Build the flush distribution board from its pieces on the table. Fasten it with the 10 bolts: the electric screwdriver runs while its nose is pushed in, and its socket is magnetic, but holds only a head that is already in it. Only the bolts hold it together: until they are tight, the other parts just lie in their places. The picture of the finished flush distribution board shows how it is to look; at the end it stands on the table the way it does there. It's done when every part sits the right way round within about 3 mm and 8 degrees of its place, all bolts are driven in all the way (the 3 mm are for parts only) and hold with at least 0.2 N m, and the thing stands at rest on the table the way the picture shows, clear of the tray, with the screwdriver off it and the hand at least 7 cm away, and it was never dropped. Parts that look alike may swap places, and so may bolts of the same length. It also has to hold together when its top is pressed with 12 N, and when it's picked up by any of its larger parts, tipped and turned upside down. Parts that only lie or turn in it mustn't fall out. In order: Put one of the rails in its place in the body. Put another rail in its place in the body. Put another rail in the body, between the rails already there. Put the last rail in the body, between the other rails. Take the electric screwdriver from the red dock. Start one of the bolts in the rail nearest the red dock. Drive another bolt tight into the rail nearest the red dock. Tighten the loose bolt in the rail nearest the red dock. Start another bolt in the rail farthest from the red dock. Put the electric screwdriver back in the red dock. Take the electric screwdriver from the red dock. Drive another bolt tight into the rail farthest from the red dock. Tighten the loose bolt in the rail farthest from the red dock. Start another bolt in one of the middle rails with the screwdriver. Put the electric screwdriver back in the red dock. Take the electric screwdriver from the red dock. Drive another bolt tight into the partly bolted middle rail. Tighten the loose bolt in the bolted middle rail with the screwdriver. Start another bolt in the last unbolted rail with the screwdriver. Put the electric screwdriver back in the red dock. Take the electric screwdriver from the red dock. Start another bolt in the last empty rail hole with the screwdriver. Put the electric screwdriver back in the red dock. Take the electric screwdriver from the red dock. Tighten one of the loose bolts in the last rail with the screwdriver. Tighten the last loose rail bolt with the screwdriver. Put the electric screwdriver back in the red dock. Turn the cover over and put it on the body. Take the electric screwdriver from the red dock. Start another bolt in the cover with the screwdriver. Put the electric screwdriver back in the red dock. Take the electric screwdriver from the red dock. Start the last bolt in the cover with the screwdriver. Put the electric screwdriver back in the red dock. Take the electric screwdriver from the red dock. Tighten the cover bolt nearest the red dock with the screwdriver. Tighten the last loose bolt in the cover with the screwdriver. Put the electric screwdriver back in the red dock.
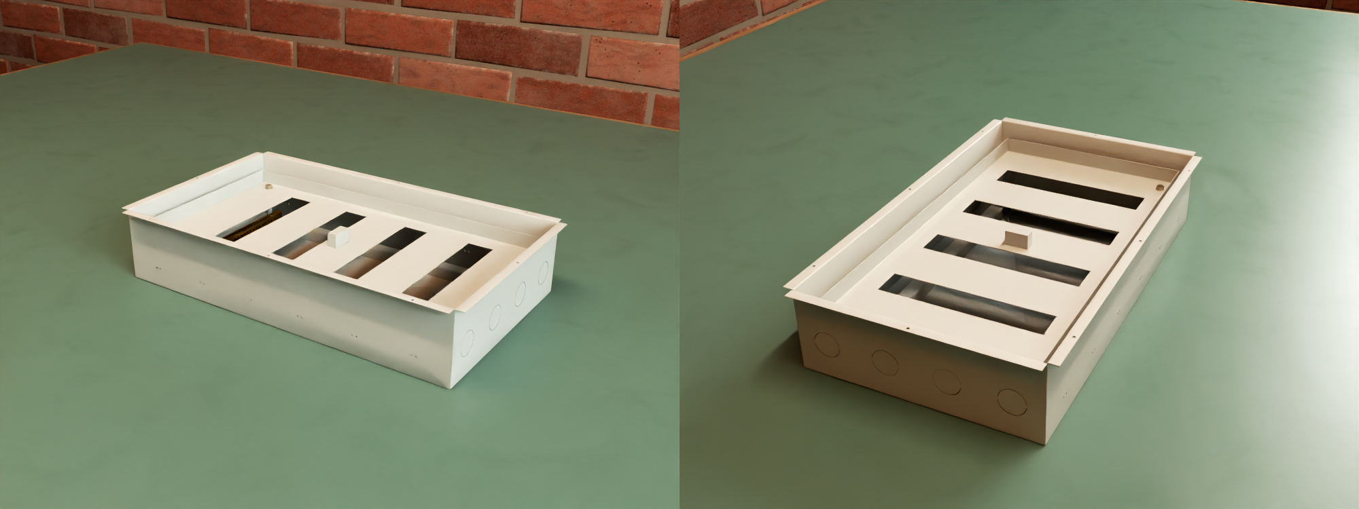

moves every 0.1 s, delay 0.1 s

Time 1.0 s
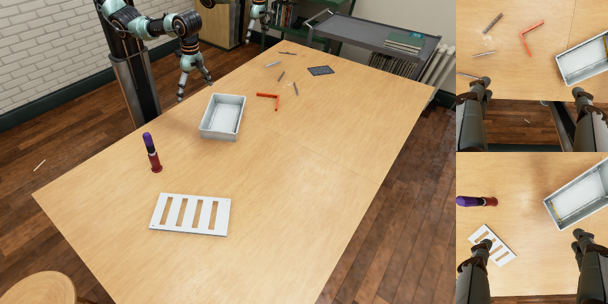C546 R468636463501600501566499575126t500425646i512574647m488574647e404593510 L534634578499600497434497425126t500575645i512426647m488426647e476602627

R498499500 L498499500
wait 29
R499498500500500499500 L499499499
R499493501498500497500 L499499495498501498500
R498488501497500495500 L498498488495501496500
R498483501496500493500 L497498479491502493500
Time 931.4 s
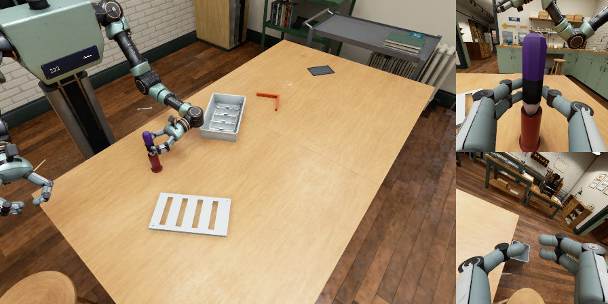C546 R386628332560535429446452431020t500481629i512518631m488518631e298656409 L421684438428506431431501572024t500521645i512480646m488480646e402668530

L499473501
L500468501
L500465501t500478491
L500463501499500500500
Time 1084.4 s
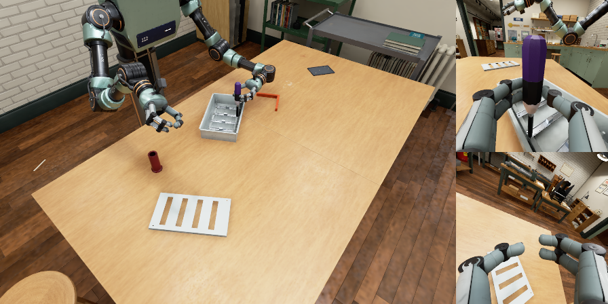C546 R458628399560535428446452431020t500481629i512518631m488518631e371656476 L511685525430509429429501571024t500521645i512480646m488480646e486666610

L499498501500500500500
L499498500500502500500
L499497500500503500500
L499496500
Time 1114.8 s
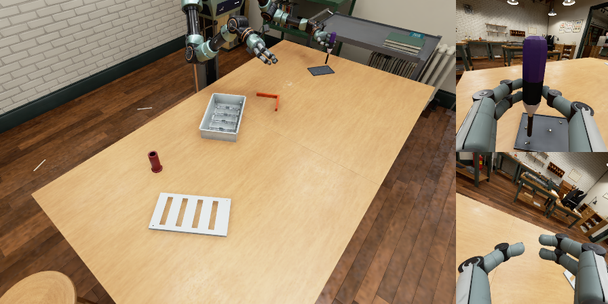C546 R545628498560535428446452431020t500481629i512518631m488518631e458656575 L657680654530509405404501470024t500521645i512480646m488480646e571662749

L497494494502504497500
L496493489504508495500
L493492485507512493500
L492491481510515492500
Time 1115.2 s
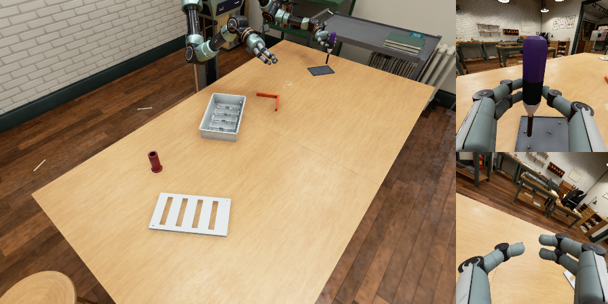C546 R545628498560535428446452431020t500481629i512518631m488518631e458656575 L656679650521512403402508479024t500521645i512480646m488480646e573662747

L491493480512516491500
L491496481513517491500
L490499484514516491500
L490501485515515491500
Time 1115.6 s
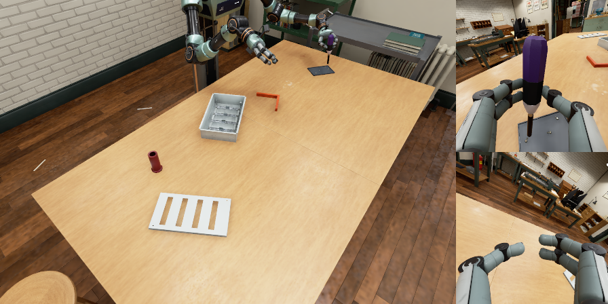C546 R545628498560535428446452431020t500481629i512518631m488518631e458656575 L652677641500529404403522507024t500522645i512480646m488480646e580660737

L490503487516515492500
L489504489517515493500m500518493
L489505491517514494500
L488506493518514495500
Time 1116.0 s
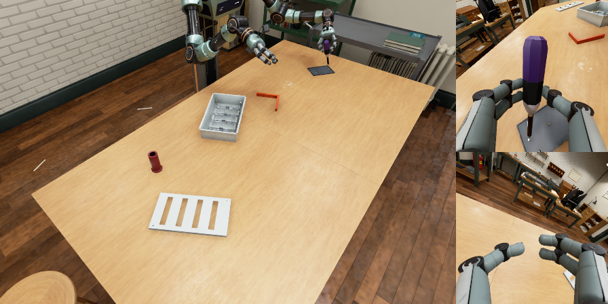C546 R545628498560535428446452431020t500481629i512518631m488518631e458656575 L647680636484552416411528535024t500522645i512480646m488480646e585657725

L486506495518515496500
L485506497518515496500
L484506499518514497500
L483507500517513498500
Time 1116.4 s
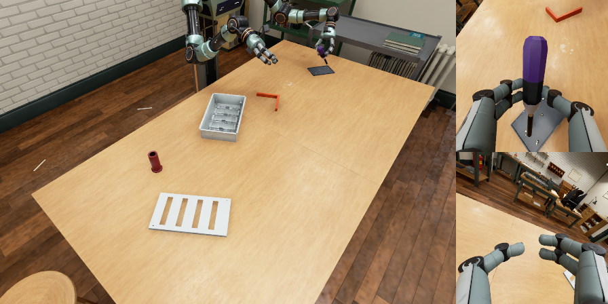C546 R545628498560535428446452431020t500481629i512518631m488518631e458656575 L641685634472574439423521560024t500522645i512480646m488480646e588654712

L485508502515512499500
L488509502511509500500
L492509501507506500500
L495509502504503500500
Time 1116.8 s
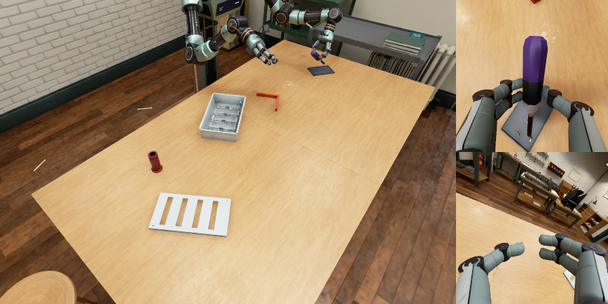C546 R545628498560535428446452431020t500481629i512518631m488518631e458656575 L636690635465584459434508575024t500522645i512480646m488480646e588651701

L498505501
L499502501
hold
hold
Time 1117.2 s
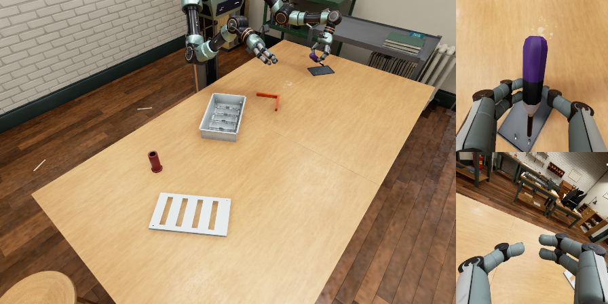C546 R545628498560535428446452431020t500481629i512518631m488518631e458656575 L635693635464585462435506576024t500522645i512480646m488480646e588651699

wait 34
L500499502
L503501504
L505503506
L506505507
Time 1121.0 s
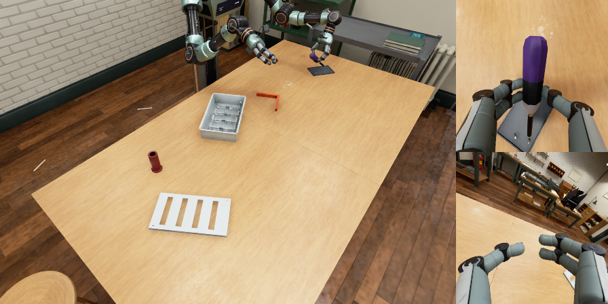C546 R545628498560535428446452431020t500481629i512518631m488518631e458656575 L636693636464585462435506576024t500522645i512480646m488480646e588650700

L506506507
L504504504
L501501502
hold
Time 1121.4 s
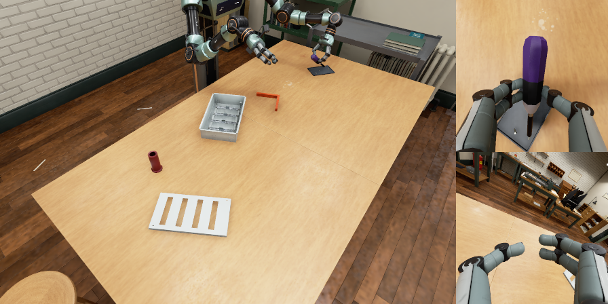C546 R545628498560535428446452431020t500481629i512518631m488518631e458656575 L639696638464585462435506576024t500522645i512480646m488480646e589649700

hold
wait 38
L499499501
hold
L500498502
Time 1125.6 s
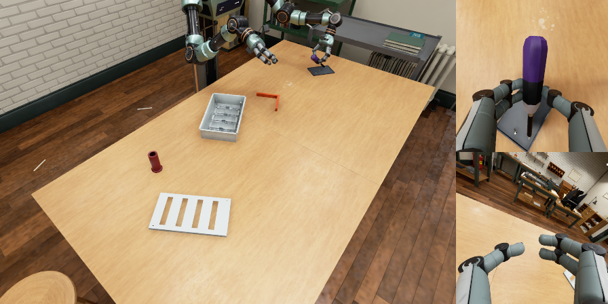C546 R545628498560535428446452431020t500481629i512518631m488518631e458656575 L639697638464585462435506576024t500522645i512480646m488480646e589649700

L501498503
L502498504
L503498504
L505498505
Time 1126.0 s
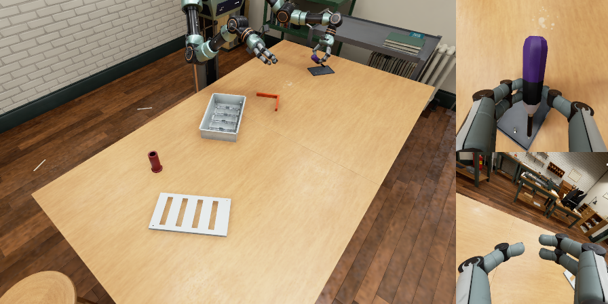C546 R545628498560535428446452431020t500481629i512518631m488518631e458656575 L639697639464585462435506576024t500522645i512480646m488480646e590649700

L505498505
L505498505
L504498505
L504498505
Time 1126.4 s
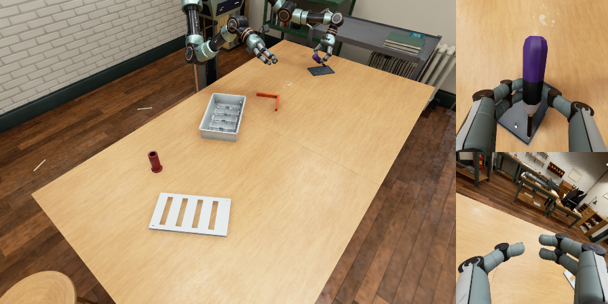C546 R545628498560535428446452431020t500481629i512518631m488518631e458656575 L642697640464585462435506576024t500522645i512480646m488480646e591647700

L503498503
L502498502
L501498502
hold
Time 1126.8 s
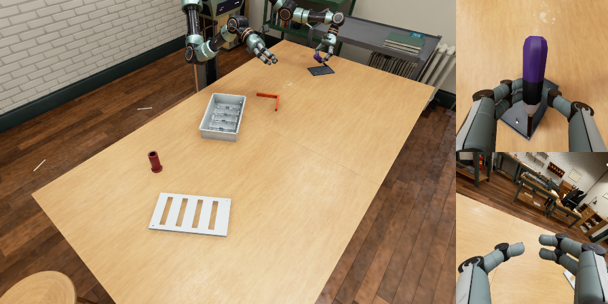C546 R545628498560535428446452431020t500481629i512518631m488518631e458656575 L644697641464585462435506576024t500522645i512480646m488480646e593645700

hold
hold
hold
hold
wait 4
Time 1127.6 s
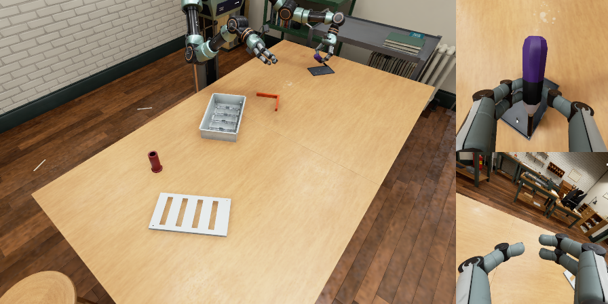C546 R545628498560535428446452431020t500481629i512518631m488518631e458656575 L644697642464585462435506576024t500522645i512480646m488480646e593645700

hold
hold
hold
hold
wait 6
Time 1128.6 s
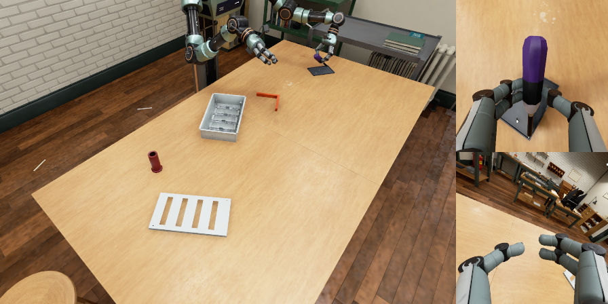C546 R545628498560535428446452431020t500481629i512518631m488518631e458656575 L644697642464585462435506576024t500522645i512480646m488480646e593645700

hold
hold
hold
hold
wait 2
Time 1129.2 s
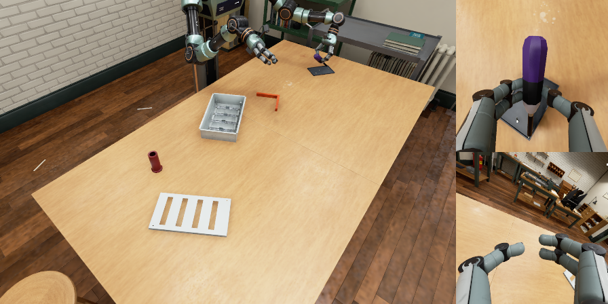C546 R545628498560535428446452431020t500481629i512518631m488518631e458656575 L644697642464585462435506576024t500522645i512480646m488480646e593645700

hold
hold
hold
hold
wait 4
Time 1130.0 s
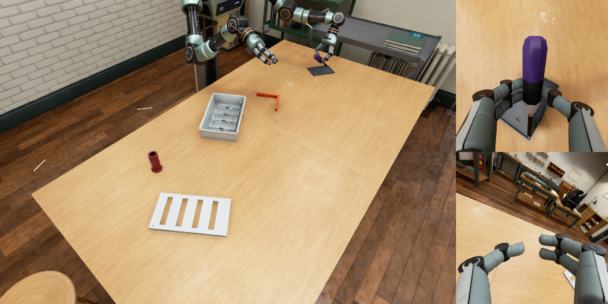C546 R545628498560535428446452431020t500481629i512518631m488518631e458656575 L644697642464585462435506576024t500522645i512480646m488480646e593645700

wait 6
L499499500
L498500500501500498500
L497501499503500497500
L496503499503499496500
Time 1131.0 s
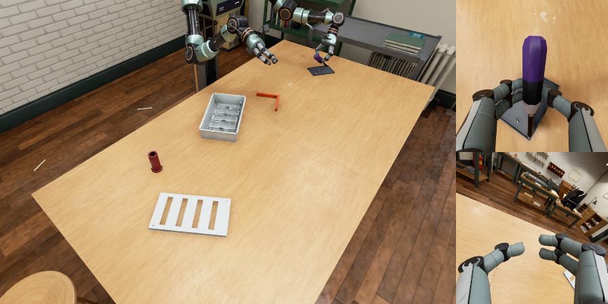C546 R545628498560535428446452431020t500481629i512518631m488518631e458656575 L644697641465586463435506576024t500522645i512480646m488480646e592645700

L495504499501498493500
L495504499499496490500
L495504500496494489500
L496502501493493489500
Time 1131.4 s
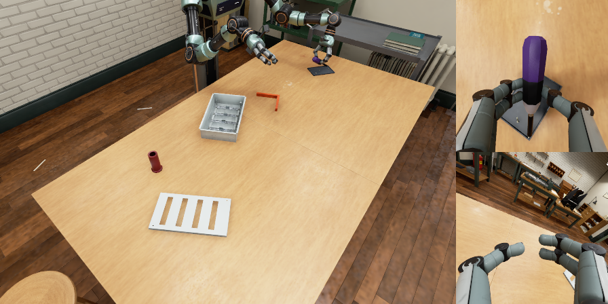C546 R545628498560535428446452431020t500481629i512518631m488518631e458656575 L642700640475590463433512573024t500522645i512480646m488480646e587652703

L497501502491493490500
L497500502490493491500
L497500502490493491500
L498500503490493491500
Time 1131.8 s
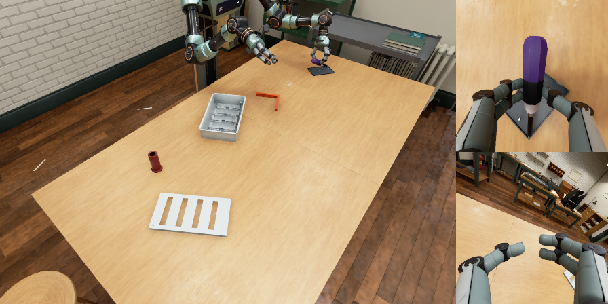C546 R545628498560535428446452431020t500481629i512518631m488518631e458656575 L641701640494587451429531563024t500522645i512480646m488480646e579662713

L498499503490493492500
L498499503489493492500
L498500502489493492500
L498500501489493492500
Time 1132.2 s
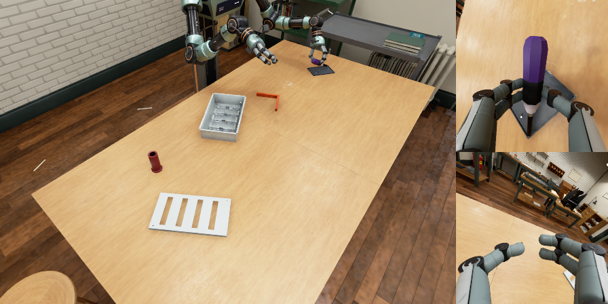C546 R545628498560535428446452431020t500481629i512518631m488518631e458656575 L641701641511578438428549549024t500522645i512480646m488480646e572668725

L498499501490493492500i500518493
L497499502490493491500
L497500502489493491500
L497500501489493492500
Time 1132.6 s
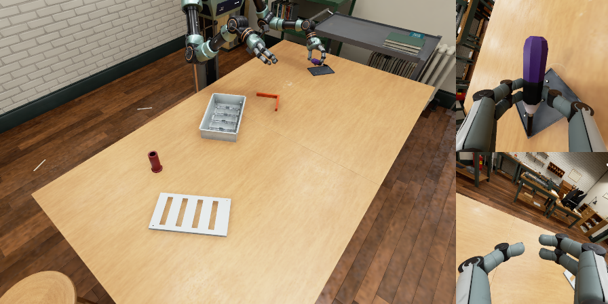C546 R545628498560535428446452431020t500481629i512518631m488518631e458656575 L641701641527565429430564533024t500522645i512480646m488480646e563671733

L497499501490493492500
L497500501490493491500
L498500501489493491500
L498500501489493492500
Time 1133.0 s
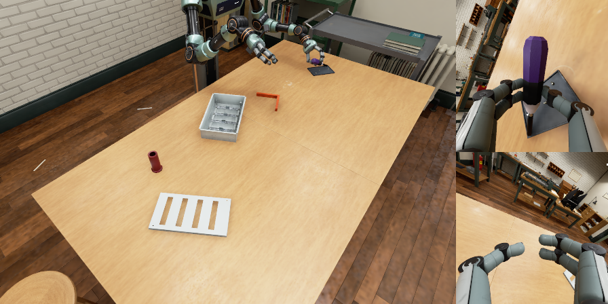C546 R545628498560535428446452431020t500481629i512518631m488518631e458656575 L641702641542549424437576514024t500522645i512481646m488480646e555674737

L498500501491493493500
L499500501493494493500
L499499501495497496500
L499499501498499499500
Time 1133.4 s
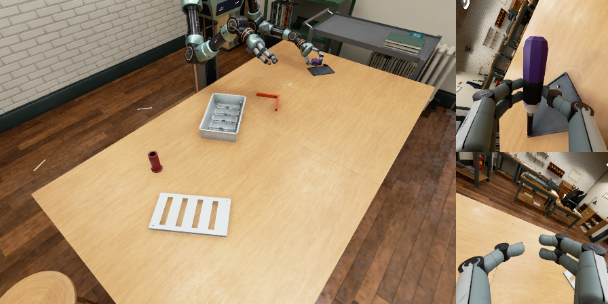C546 R545628498560535428446452431020t500481629i512518631m488518631e458656575 L641702641554533423445584498024t500522645i512481646m488480646e547676737

hold
hold
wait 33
L499498500
L498497499
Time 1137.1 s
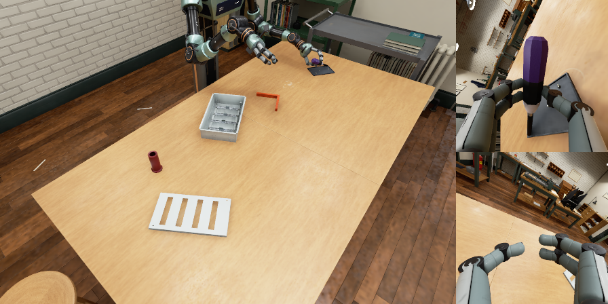C546 R545628498560535428446452431020t500481629i512518631m488518631e458656575 L641702641555532423446584496024t500522645i512481646m488480646e547676737

L496496497
L495495495
L493493493
L492492490
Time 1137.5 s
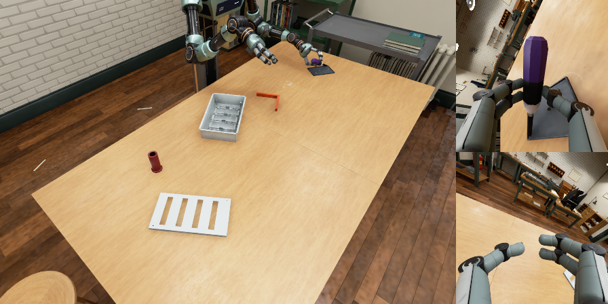C546 R545628498560535428446452431020t500481629i512518631m488518631e458656575 L639701639555532423446584496024t500522645i512481646m488480646e546677735

L492493490
L494494492
L496496496
hold
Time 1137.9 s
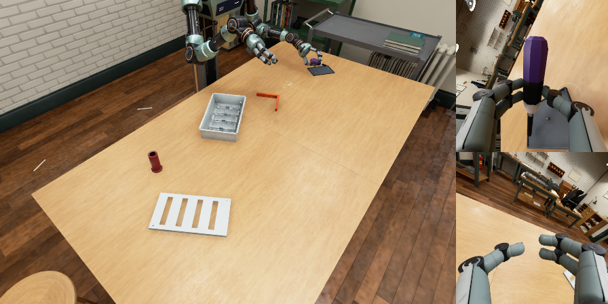C546 R545628498560535428446452431020t500481629i512518631m488518631e458656575 L636699635555532423446584496024t500522645i512481646m488480646e543678732

hold
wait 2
Li500518494
hold
hold
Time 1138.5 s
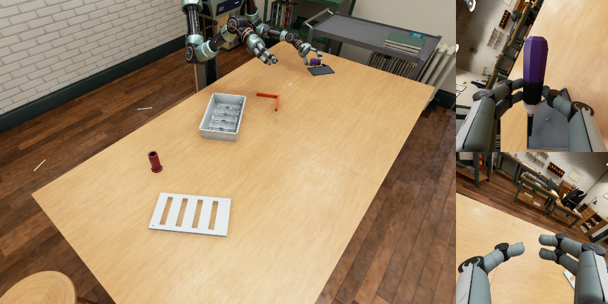C546 R545628498560535428446452431020t500481629i512518631m488518631e458656575 L636699635555532423446584496024t500522645i512481646m488480646e543678732

hold
hold
Li500518493
hold
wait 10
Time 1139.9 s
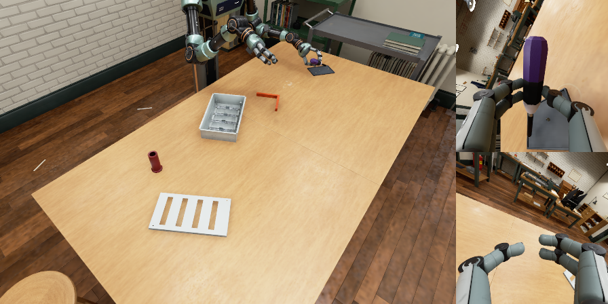C546 R545628498560535428446452431020t500481629i512518631m488518631e458656575 L636699635555532423446584496024t500522645i512481646m488480646e543678732

hold
hold
hold
Lt500477490
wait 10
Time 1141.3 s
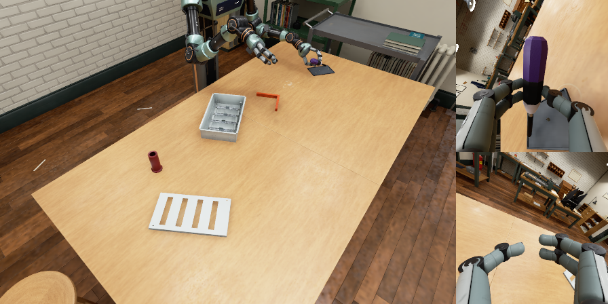C546 R545628498560535428446452431020t500481629i512518631m488518631e458656575 L636699635555532423446584496024t500522645i512481646m488480646e543678732

hold
Lm500517494
hold
hold
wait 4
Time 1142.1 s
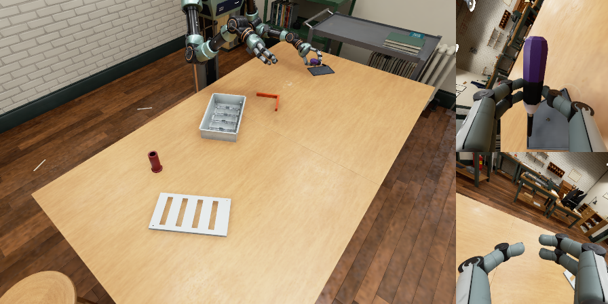C546 R545628498560535428446452431020t500481629i512518631m488518631e458656575 L636699635555532423446584496024t500522645i512481646m488480646e543678732

hold
hold
hold
hold
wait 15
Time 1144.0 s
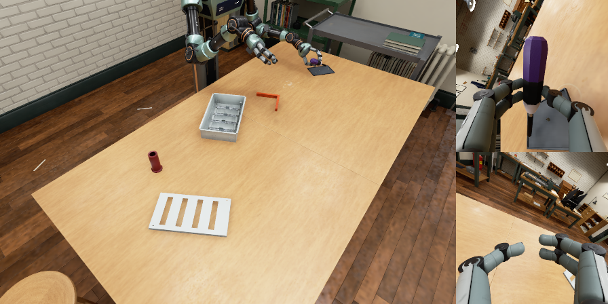C546 R545628498560535428446452431020t500481629i512518631m488518631e458656575 L636699635555532423446584496024t500522645i512481646m488480646e543678732

hold
hold
hold
hold
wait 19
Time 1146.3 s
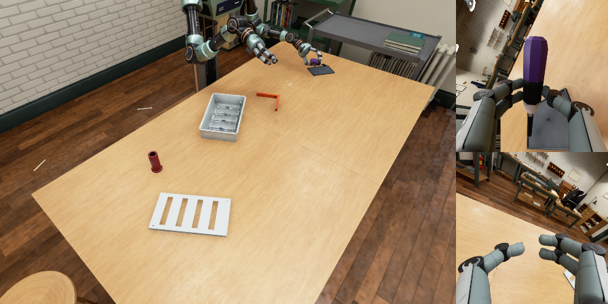C546 R545628498560535428446452431020t500481629i512518631m488518631e458656575 L636699635555532423446584496024t500522645i512481646m488480646e543678732

hold
hold
hold
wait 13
L499496500
